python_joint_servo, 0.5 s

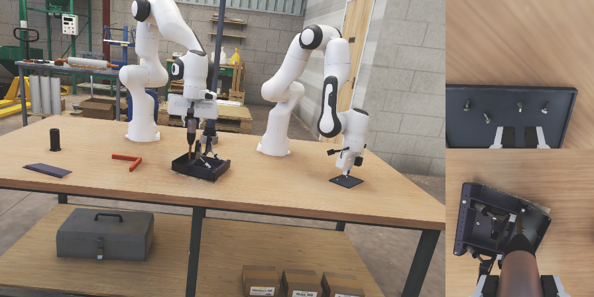R joints 37 5 -2 131 0 43 36, 490 -61 212, 1 0 -100, -2 -100 0, 37. L joints -32 19 -8 149 11 12 -5, 374 649 39, 0 0 -100, -72 69 0, 9. Camera 1781 46 527, -95 2 -30, -1 99 10
right.servo_j([0.647, 0.092, -0.040, 2.292, 0.002, 0.753, 0.626])
right.gripper.move(0.037)
left.servo_j([-0.562, 0.336, -0.139, 2.608, 0.200, 0.205, -0.083])
left.gripper.move(0.009)

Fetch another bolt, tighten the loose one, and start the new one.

right.servo_j([0.647, 0.098, -0.039, 2.301, 0.003, 0.737, 0.626])
right.gripper.move(0.027)
